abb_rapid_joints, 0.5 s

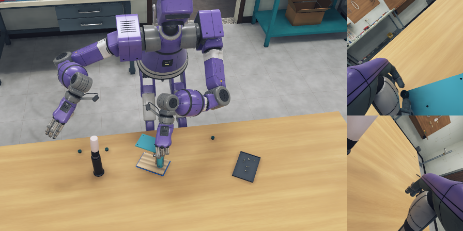R joints 14 67 29 126 32 -99 32, 391 -513 188, -18 -38 -91, 88 -48 3, 96, tips 15 -12 123, 21 105 125, 4 106 125, -13 106 122. L joints 86 2 -58 92 22 -92 48, 555 -109 140, 3 -1 -100, -96 26 -3, 15, tips 17 -26 107, 17 -68 108, 6 -44 74, -10 -40 66. Torso joints 379. Base. Camera 1502 -246 1362, -68 13 -72, 17 99 3
T_ROB_R: MoveAbsJ [13.8,66.6,28.9,125.5,32.2,-99.1,32.1], vmax, fine, tool0;
T_ROB_R: g_MoveTo 96.0;
T_ROB_R: Set_thumb [15.2,-12.0,123.1];
T_ROB_R: Set_index [20.9,104.6,124.6];
T_ROB_R: Set_middle [4.1,106.4,125.2];
T_ROB_R: Set_ring [-12.7,106.5,121.6];
T_ROB_L: MoveAbsJ [86.2,2.0,-57.9,91.9,21.6,-91.7,47.7], vmax, fine, tool0;
T_ROB_L: g_MoveTo 15.0;
T_ROB_L: Set_thumb [16.9,-25.8,106.6];
T_ROB_L: Set_index [17.2,-67.9,108.1];
T_ROB_L: Set_middle [6.3,-43.7,74.0];
T_ROB_L: Set_ring [-10.1,-40.0,65.8];
Set_torso [379.5];
Set_base [0.0,0.0,0.0];

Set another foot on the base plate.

T_ROB_R: Set_thumb [15.1,-12.0,123.1];
T_ROB_R: Set_index [21.0,105.9,124.4];
T_ROB_R: Set_middle [4.2,105.9,125.0];
T_ROB_R: Set_ring [-12.7,106.6,121.6];
T_ROB_L: MoveAbsJ [89.9,2.9,-62.7,97.9,17.7,-100.9,49.5], vmax, fine, tool0;
T_ROB_L: g_MoveTo 15.4;
T_ROB_L: Set_thumb [16.9,-25.3,106.6];
T_ROB_L: Set_index [17.2,-67.9,108.0];
T_ROB_L: Set_middle [6.3,-43.8,74.1];
T_ROB_L: Set_ring [-10.1,-40.0,65.9];
Set_base [0.1,-0.2,0.0];
